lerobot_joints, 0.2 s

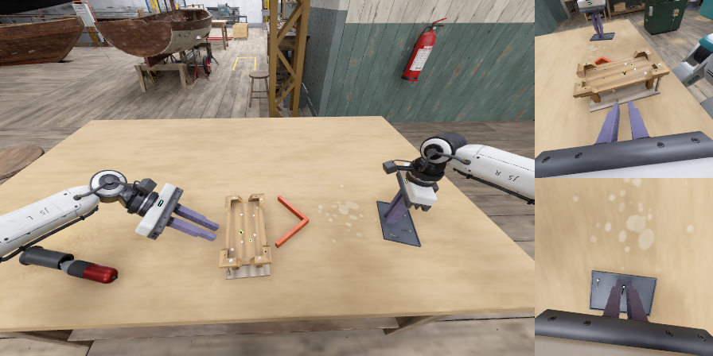R joints 75 61 -84 85 -96 82 -48, 490 -397 777, 0 0 -100, 95 -31 0, 12. L joints 53 57 -67 94 -62 63 -76, 441 140 804, -7 -76 -65, -100 9 0, 20. Torso joints 298. Base. Camera 153 -3 1272, 73 -2 -68, -3 -100 0
{"right_j1.pos": 74.9, "right_j2.pos": 61.1, "right_j3.pos": -84.4, "right_j4.pos": 85.4, "right_j5.pos": -96.4, "right_j6.pos": 81.6, "right_j7.pos": -47.6, "right_grip.pos": 9, "left_j1.pos": 53.1, "left_j2.pos": 56.5, "left_j3.pos": -67.3, "left_j4.pos": 93.8, "left_j5.pos": -61.6, "left_j6.pos": 62.7, "left_j7.pos": -75.9, "left_grip.pos": 16, "t1.pos": 297.9, "forward.pos": 0.0, "left.pos": 0.0, "turn_left.pos": 0.0}

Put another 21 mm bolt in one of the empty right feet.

{"right_j1.pos": 74.9, "right_j2.pos": 60.7, "right_j3.pos": -84.4, "right_j4.pos": 85.5, "right_j5.pos": -96.5, "right_j6.pos": 81.7, "right_j7.pos": -47.1, "right_grip.pos": 9, "left_j1.pos": 53.2, "left_j2.pos": 56.5, "left_j3.pos": -67.3, "left_j4.pos": 93.8, "left_j5.pos": -61.7, "left_j6.pos": 62.7, "left_j7.pos": -75.9, "left_grip.pos": 16, "t1.pos": 297.9, "forward.pos": 0.0, "left.pos": 0.0, "turn_left.pos": 0.0}
